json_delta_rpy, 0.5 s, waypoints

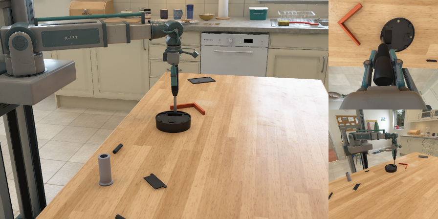R 575 308 190, 2 0 -100, 9 -100 0, 33. Base. Camera 945 -1278 674, -24 90 -36, 97 25 -2

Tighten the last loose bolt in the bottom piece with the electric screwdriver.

{"arm": {"position": {"x": 1.2, "y": -4.4, "z": -13.0}, "rotation": {"roll": -0.1, "pitch": 0.0, "yaw": 0.0}, "grip": 0.01}, "base": {"forward": 0.0, "left": 0.2, "turn_left": 0.0}}
